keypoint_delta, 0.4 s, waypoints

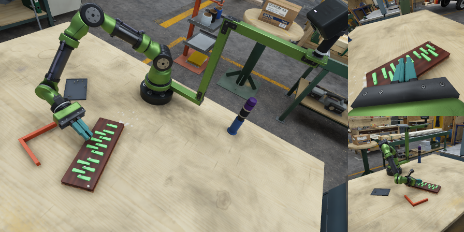R -206 628 411, 74 37 -56, -60 0 -80, 6. Camera 1460, 13 74 65, 98 -18 0

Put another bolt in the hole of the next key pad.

R502526442533456545549455550
